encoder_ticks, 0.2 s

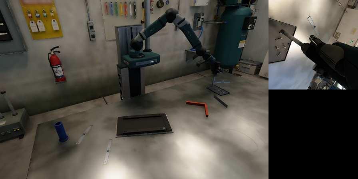R joints -49 47 96 -14 -91, 536 498 153, 86 8 -50, -30 87 -39, 0, tips 67 96 77, 22 36 76, 5 34 71. Torso joints 645. Base. Camera 1212 -543 600, -81 35 -47, 42 91 -5
1489,2581,3141,1893,1017,0,67,96,77,22,36,76,5,34,71,645,0,0,2048

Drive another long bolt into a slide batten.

1488,2579,3141,1897,1019,0,64,96,79,22,36,68,5,37,61,646,0,0,2048
